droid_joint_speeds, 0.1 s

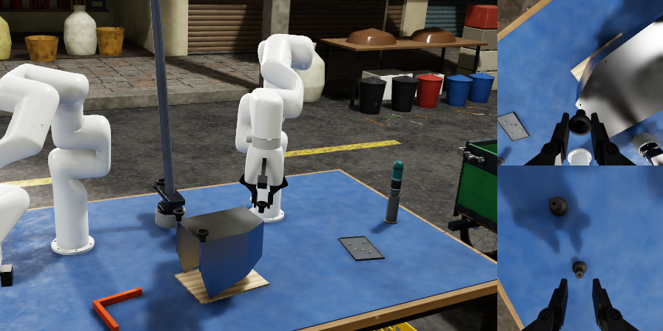R joints -7 21 -24 117 12 45 -119, 504 -588 87, 0 0 -100, -99 17 0, 34. L joints 43 -9 -12 124 -2 65 2, 429 115 244, 0 0 -100, -50 -87 1, 29. Camera 1767 -600 882, -84 42 -34, 43 90 5

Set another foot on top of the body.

[0.00, 0.01, 0.01, 0.00, 0.00, -0.01, 0.00, 0.62, 0.00, 0.00, 0.00, 0.00, 0.00, 0.00, 0.00, 1.00]
